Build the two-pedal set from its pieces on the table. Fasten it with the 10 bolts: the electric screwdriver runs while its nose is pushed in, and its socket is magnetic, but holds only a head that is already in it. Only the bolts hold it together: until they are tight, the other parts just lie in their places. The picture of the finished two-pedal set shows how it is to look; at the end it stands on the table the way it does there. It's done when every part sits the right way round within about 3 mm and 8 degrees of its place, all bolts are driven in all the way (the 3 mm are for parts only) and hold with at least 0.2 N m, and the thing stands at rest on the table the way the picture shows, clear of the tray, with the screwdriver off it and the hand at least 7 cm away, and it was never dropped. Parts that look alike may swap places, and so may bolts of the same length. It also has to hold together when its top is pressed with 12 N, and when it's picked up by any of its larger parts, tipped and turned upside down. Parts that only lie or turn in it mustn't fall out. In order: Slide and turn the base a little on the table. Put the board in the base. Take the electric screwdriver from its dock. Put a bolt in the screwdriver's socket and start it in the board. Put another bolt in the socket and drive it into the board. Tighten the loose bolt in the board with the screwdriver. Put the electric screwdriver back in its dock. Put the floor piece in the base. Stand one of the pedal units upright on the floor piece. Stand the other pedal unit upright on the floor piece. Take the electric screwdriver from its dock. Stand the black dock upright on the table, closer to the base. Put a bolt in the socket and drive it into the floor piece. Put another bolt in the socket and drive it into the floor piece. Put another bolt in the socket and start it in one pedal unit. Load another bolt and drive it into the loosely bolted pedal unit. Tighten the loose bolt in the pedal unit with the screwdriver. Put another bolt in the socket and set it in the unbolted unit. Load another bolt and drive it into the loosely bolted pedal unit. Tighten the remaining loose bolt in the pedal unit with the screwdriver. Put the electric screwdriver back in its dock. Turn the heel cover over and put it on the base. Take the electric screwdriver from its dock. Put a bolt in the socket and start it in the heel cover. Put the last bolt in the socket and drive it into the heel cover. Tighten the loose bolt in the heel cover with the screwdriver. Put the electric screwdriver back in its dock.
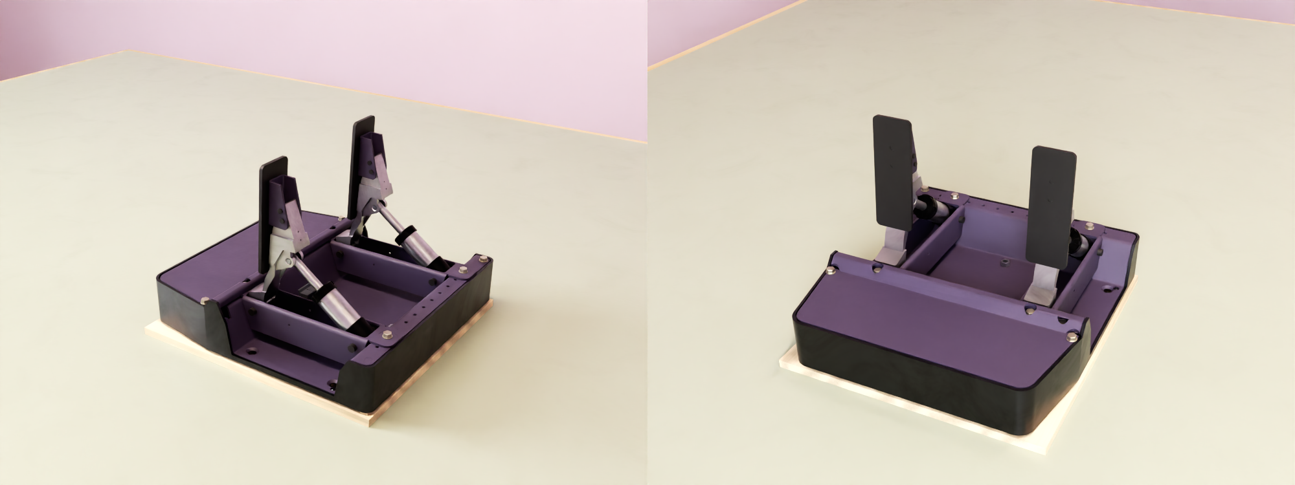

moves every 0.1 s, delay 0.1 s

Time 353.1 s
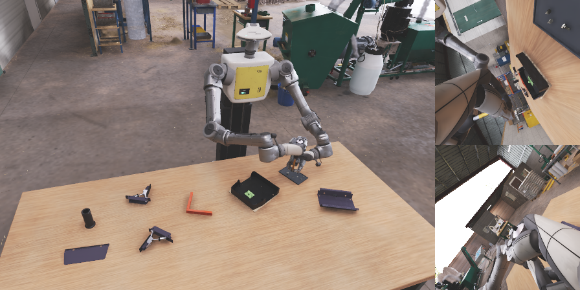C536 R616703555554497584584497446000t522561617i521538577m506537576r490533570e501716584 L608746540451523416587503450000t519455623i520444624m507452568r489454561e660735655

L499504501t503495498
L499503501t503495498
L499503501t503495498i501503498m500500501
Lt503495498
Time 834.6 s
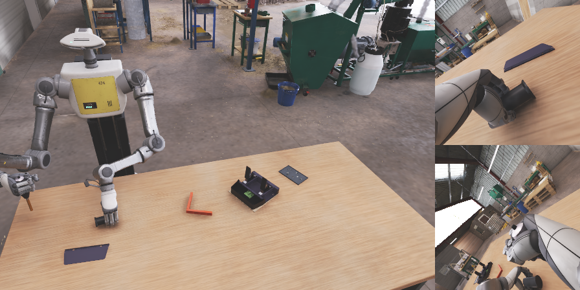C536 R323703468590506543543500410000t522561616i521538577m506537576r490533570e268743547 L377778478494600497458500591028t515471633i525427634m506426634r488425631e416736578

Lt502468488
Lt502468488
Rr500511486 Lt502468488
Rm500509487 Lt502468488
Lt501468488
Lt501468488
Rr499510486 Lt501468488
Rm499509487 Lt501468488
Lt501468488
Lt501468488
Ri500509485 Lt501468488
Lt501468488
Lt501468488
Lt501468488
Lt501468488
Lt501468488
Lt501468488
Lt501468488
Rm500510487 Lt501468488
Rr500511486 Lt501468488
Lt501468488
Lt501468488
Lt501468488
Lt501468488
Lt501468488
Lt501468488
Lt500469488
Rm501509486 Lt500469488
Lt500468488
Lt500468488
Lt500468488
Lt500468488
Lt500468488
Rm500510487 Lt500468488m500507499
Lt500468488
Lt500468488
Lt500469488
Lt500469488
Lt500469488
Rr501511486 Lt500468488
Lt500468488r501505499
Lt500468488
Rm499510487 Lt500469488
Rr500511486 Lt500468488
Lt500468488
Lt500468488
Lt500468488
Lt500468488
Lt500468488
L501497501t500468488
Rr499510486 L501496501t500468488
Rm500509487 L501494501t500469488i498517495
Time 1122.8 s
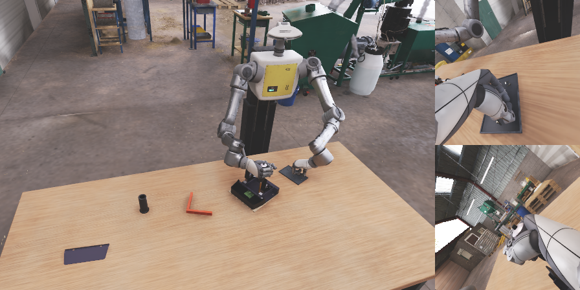C536 R579723519599499510510497401000t522561616i521538576m506537576r490533570e521742627 L630780570504600507587500452000t518458621i519440622m507453576r489457569e682711629

Lt500495499m500500497r500500497
Li501505498m500500497r500500497
L500498502t501494498i501506497m500500497r500499497
Lm500500497r500499497
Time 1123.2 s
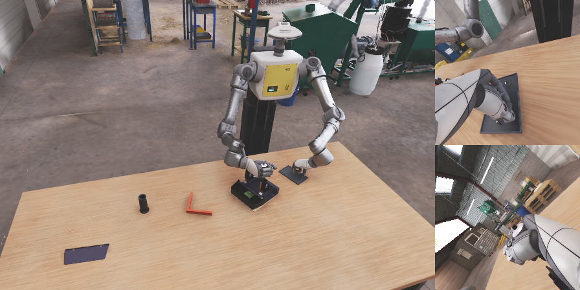C536 R579723519599499510510497401000t522561616i521538576m506537576r490533570e521742627 L630780570504600507587500452000t518457621i520440623m507453572r489456565e682711629

Rm500509488 L501499502m500500497r500499497
Lm500499498r500499498
Lm500499498
Lm500499499r500498499
Ri501508484 Lm500499499
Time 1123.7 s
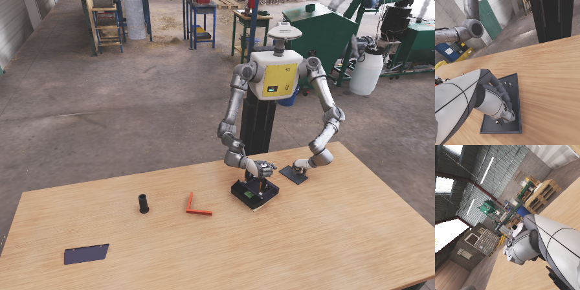C536 R579723519599499510510497401000t522561616i521538577m506537576r490533570e521742627 L630780570504600507587500452000t518457622i520440623m507452568r489454561e683711629

Lt501493498
Lt501493498e487519506
Rm501509487
L500500503500499500500t501494497
L500496501t501495498i501505498
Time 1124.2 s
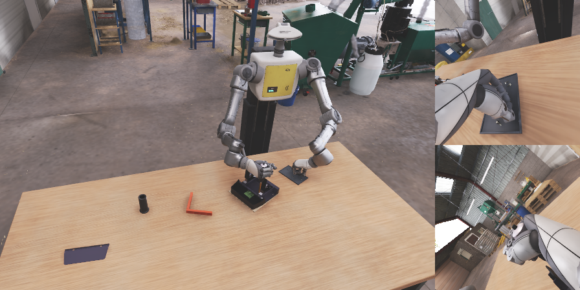C536 R579724519599499510510497401000t522561616i521538576m506537576r490533570e521743627 L630780571504600507588500452000t519456622i520440623m507451568r489453560e680716631

L500493502
L501490502i500505498
L501489501t500496498
L501491501
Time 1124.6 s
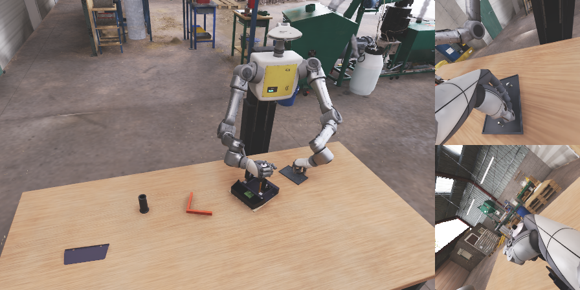C536 R579723519599499510510497401000t522561616i521538576m506537576r490533570e521743627 L630777570504600507588500452000t519457622i520440623m507451568r489453560e681716631

Rm500509487 Li501504498
hold
hold
hold
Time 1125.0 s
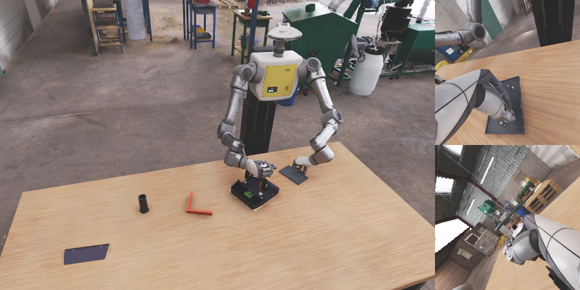C536 R579723519599499510510497401000t522561616i521538576m506537576r490533570e521743627 L630775570504600507588500452000t518457622i520441623m507451568r489453560e682715631

hold
hold
Lm500500501
Rm499509488
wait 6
Rm500509487
hold
hold
Rr498511490
hold
hold
hold
R501496502m501509488r499511489 L500497502
R500491501 L500493502
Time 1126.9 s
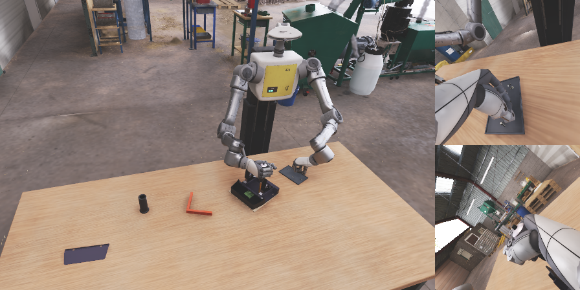C536 R579723519599499510510497401000t522561616i521538576m506537576r490533570e521743627 L630775570504600507588500452000t518457622i520441623m507451569r489453560e682715631

R499484501 L501489502
R499474502 L501486501
R500465502r500511489 L500486501
R500455501 L500486502
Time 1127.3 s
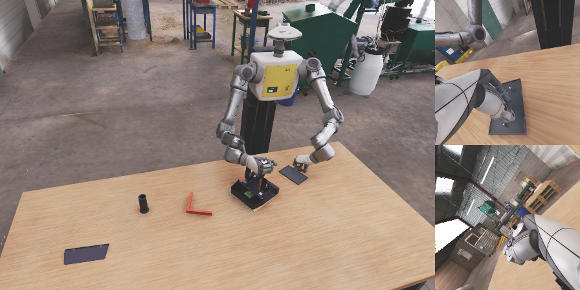C536 R578716519599499510510497401000t522561616i521538576m506537576r490533570e519742626 L630771570504600507588499452000t518457622i520441623m507451569r489453560e683715631

R500452501 L500489502
R501456502
R502467502m500509487
R502477501
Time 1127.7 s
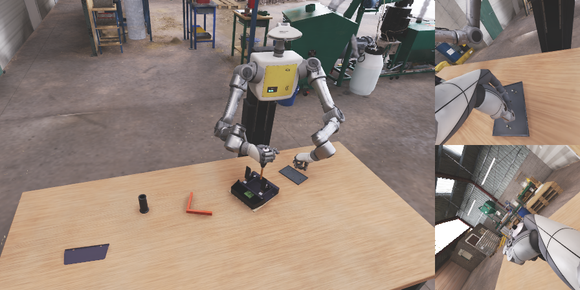C536 R578697519599500510510497401000t522561616i521538576m506537576r491533570e516736620 L630768570504600507588500452000t518457622i520441623m507451569r489453560e684714630

R501486501
R501492502
hold
hold
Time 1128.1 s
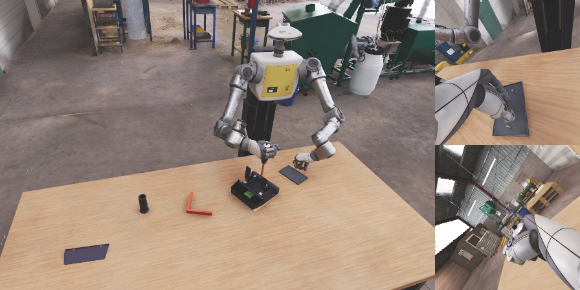C536 R578694519599500510510497401000t522561616i521538576m506537576r491533570e515735619 L630768570504600507588500452000t518457622i520441623m507451569r489453560e684714630

Rm499509488r499511490
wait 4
L501499502499498500500
L501499502499496500500
Rm500509487r499511489 L501499502499492500500
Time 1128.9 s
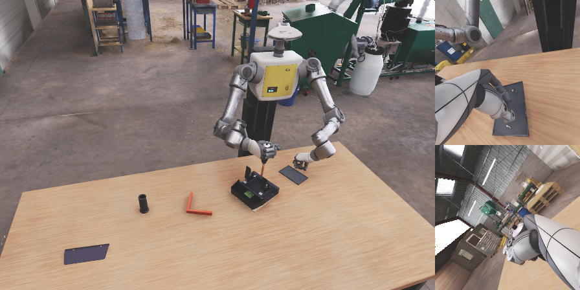C536 R578694519599499510510497401000t522561616i521538576m506537576r490533570e516735619 L630768570504600507589499454000t518457622i520441623m507451569r489453560e685714631

L500500503499488501500
L499500504499485501500
L500500504499483501500
L500500503499482501500
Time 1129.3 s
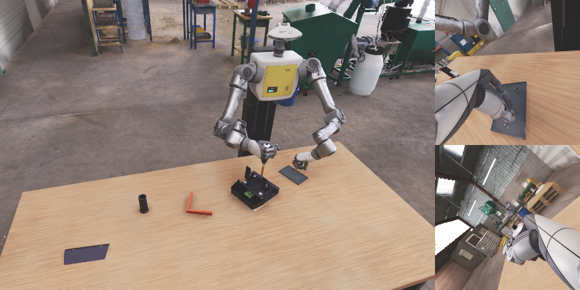C536 R578694519599499510510497401000t522561616i521538576m506537576r490533570e515735619 L629768571503600506596499471000t518457622i520441623m507451569r489453560e689718635

L499501503498481501500
L499500503498481500500
L500499503498481500500
L499500503499481501500
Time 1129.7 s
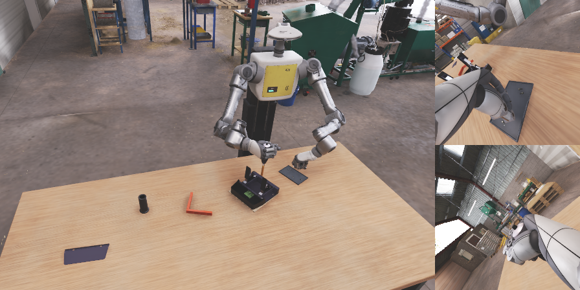C536 R578694519599499510510497401000t522561616i521538576m506537576r490533570e515735619 L629769572501600505600499498000t518457622i520441623m507451569r489453560e694724642

L499500504499482501500
Rm501509487 L499500504498482500500
L499500503498482500500t501496499
L499501503499481500500
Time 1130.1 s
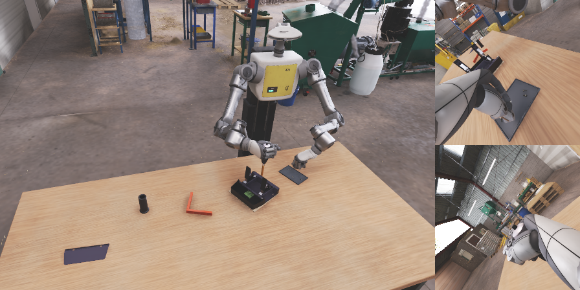C536 R578694519599499510510497401000t522561616i521538576m506537576r490533570e515735619 L629769572499600503597500525000t518457622i520441623m507451569r489453560e696730649

L499501503499481500500
L499501503499482499500t501495498i500505498
Ri500508484 L498500503499482499500
Rm500509487 L499500503499482499500i501505498
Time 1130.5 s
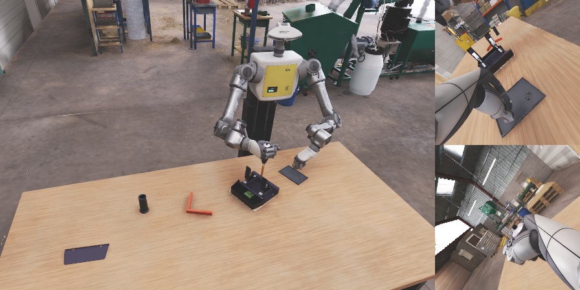C536 R578694519599499510510497401000t522561616i521538576m506537576r490533570e516735619 L628769573499600502586500550000t518457622i519441623m507451569r489453560e696736656

L499501503499481499500
L499500503499481499500
L498500503499482499500
L499501503499482499500
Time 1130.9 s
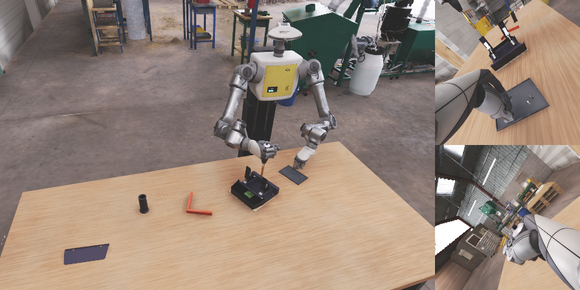C536 R578694519599499510510497401000t522561616i521538576m506537576r490533570e516735619 L628770574499600501569500572000t518457622i519441623m507451569r489453560e692742661

L498501503499482499500
L499501503499483499500
L499500502499485499500
L500500502500489499500e491502502
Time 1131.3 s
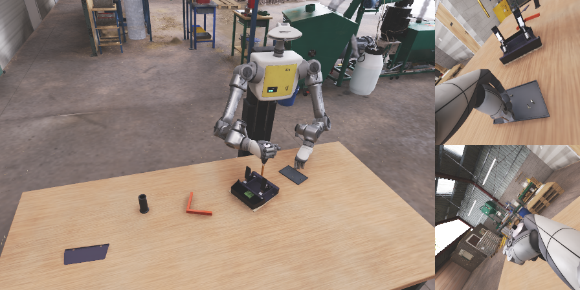C536 R578694519599499510510497401000t522561616i521538576m506537576r490533570e516735619 L627770574499600500549500587000t518457622i519441623m507451569r489453560e685747666

L500500502500493499500
Rm499509487 Le502497497
L500500502
Ri501508484
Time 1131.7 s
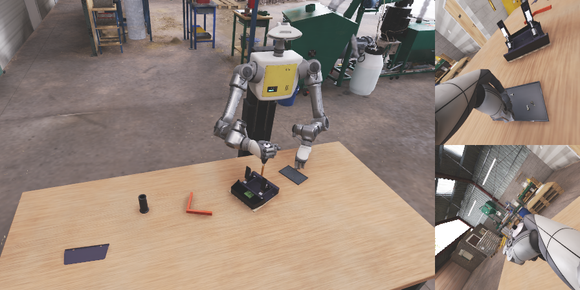C536 R578694519599499510510497401000t522561616i521538576m506537576r490533570e516735619 L627771575500600500541499591000t518457622i519441623m507451569r489453560e684748667

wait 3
Rm500509488
hold
L500501501
L500505501
L501508501
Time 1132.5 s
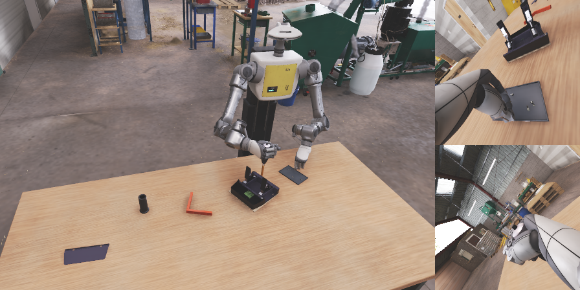C536 R578694519599499510510497401000t522561616i521538576m506537576r490533570e516735619 L627771575500600500541500591000t518457622i519441623m507451569r489453560e684748667

L501511501
Rm501509487 L501512501
L500511501
L500507502
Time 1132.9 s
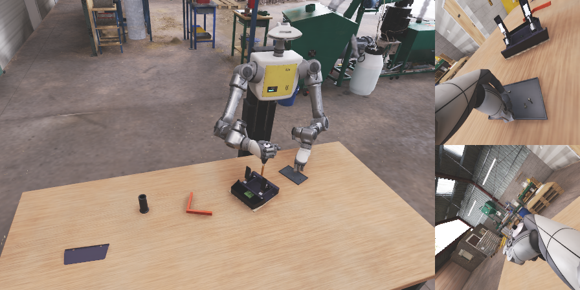C536 R578694519599499510510497401000t522561616i521538576m506537576r490533570e516735619 L627777574501600501541499591000t518457622i519441623m507451569r489453560e683749669

L500503502
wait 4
Rm500509487
hold
Lt501496499i500504498
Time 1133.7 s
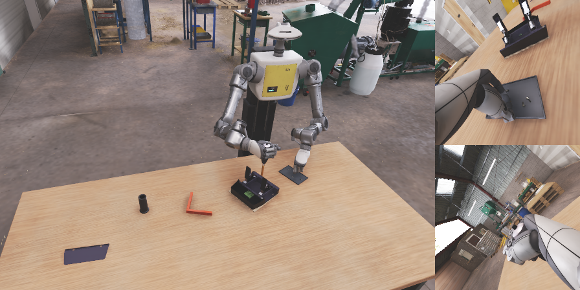C536 R578694519599499510510497401000t522561616i521538576m506537576r490533570e516735619 L627778575500600500541500591000t518457622i519441623m507451569r489453560e683749669

Lt500498499i500502499
Lt500501500i501500500
Li500499500
Lt500501500
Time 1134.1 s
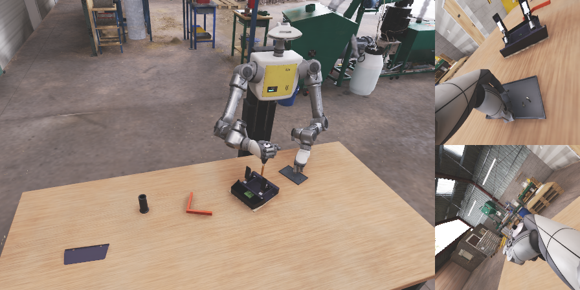C536 R578694519599499510510497401000t522561616i521538576m506537576r490533570e516735619 L627778575500600500541499591000t518457622i520441623m507451569r489453560e683749669

Lt499503500i499497500m500501502r500501502
Lt499506500i499494500m500501506r500502505
Rm499509488 Lt499506500m499500506r500503507
Lm499499505r500502507
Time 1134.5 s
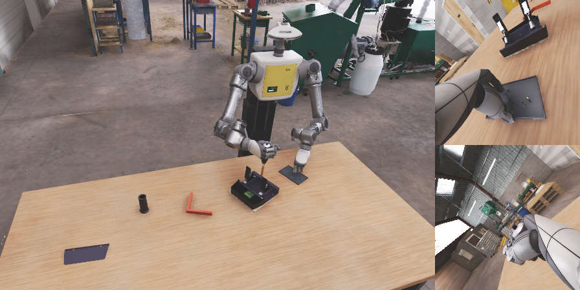C536 R578694519599499510510497401000t522561616i521538576m506537576r490533570e516735619 L627778575500600500541499591002t518462622i519436623m507453573r489455564e683749669

Lm500499504r500501505
Lr500500503
Lm500500502r500500502
Lm500500502
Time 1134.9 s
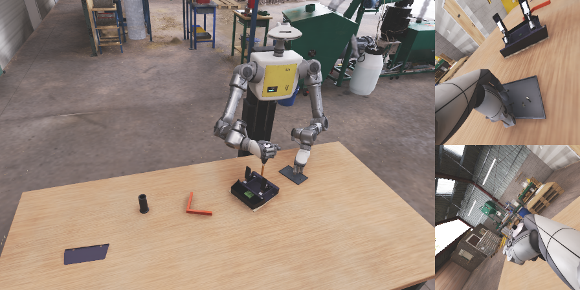C536 R578694519599499510510497401000t522561616i521538576m505537576r490533570e516735619 L627778575500600500541499591006t517464622i518434623m507452578r489456571e683749669

Rm500509487
Lm500501501
Lm500501501
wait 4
Rm501509487
hold
L501497501
L501491501
L501485501
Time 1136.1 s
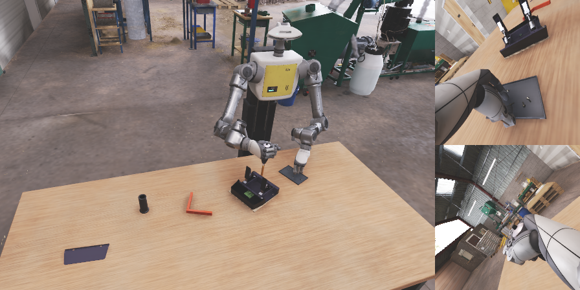C536 R578694519599499510510497401000t522561616i521538576m506537576r490533570e516735619 L627777575501600500541499591005t517464622i518434623m507453580r489457571e683749669

L500482501
Ri501508485 L500483501
L500484501
Rm500509488 L501486501
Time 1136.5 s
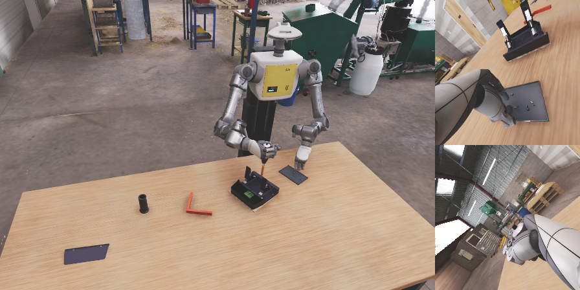C536 R578694519599499510510497401000t522561616i521538576m506537576r490533570e516735619 L627771575500600500541500591005t517464622i518434623m507453580r489457571e683748667

hold
L501497501
hold
hold
hold
hold
Rm499509487
hold
hold
hold
hold
hold
hold
Ri501508484m500509487
hold
hold
hold
hold
hold
hold
Rm501509488
hold
hold
hold
hold
hold
hold
Rm500509487
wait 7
Rm499509487
hold
hold
hold
L501498501
L501497501
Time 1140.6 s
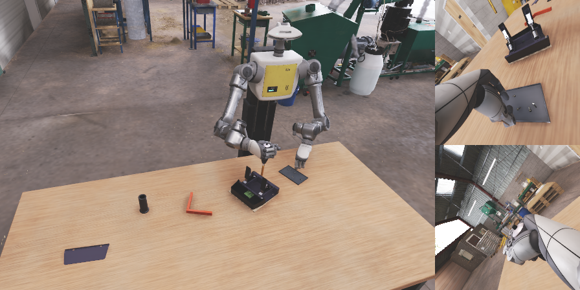C536 R578694519599499510510497401000t522561616i521538576m506537576r490533570e516735619 L627768574500600500541499591005t517464622i518434623m507453580r489457571e684747666

L501494502
Rm500509487 L500492502
L500491502
L500491503500502500500
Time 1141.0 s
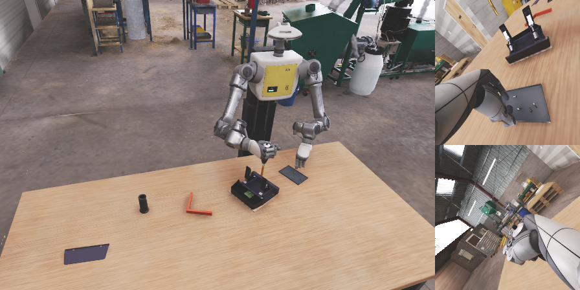C536 R578694519599499510510497401000t522561616i521538576m506537576r490533570e516735619 L627766575500600500541500591005t517464622i518434623m507453580r489457571e684747665

L502493505501506501500
L503497507501510502500
L504502510502513503500
L506505512502515503500
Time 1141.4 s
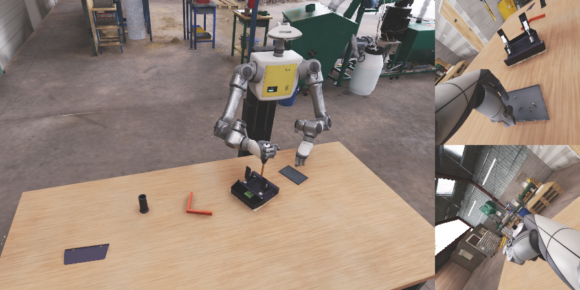C536 R578694519599499510510497401000t522561616i521538576m506537576r490533570e516735619 L627764576499600501550499586005t517464622i518434623m507453580r489457571e688745665

L505506511502516504500
Rm501509488 L505506511502515504500
L504505509502513503500
L502503506501509502500
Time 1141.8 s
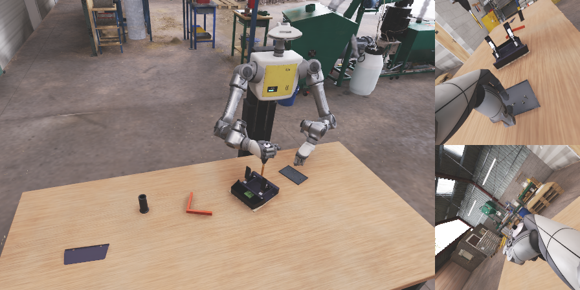C536 R578694519599499510510497401000t522561616i521538576m506537576r490533570e516735619 L629767580496600505566499575005t517464622i518434623m507453580r489457571e694743666

L501501503
L501499502500502501500
hold
L501499501
